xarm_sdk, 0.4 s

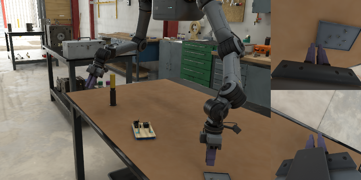R 474 -198 171, 49 5 -87, 56 -78 27, 14. L 283 619 54, 3 2 -100, 59 80 4, 11. Base. Camera 944 1217 594, -47 -84 -29, -87 49 1
right.set_servo_cartesian([473.7, -198.5, 171.2, 162.8, -24.4, 42.7])
right.set_gripper_position(128)
left.set_servo_cartesian([282.7, 618.8, 54.1, 177.7, 0.8, 143.6])
left.set_gripper_position(103)
base.move(0.0, 0.0, 0.0)

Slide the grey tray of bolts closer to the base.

right.set_servo_cartesian([473.5, -198.9, 171.1, 162.9, -24.4, 42.7])
left.set_servo_cartesian([277.9, 622.5, 51.5, 179.7, 0.1, 144.8])
base.move(0.1, 0.1, 0.0)
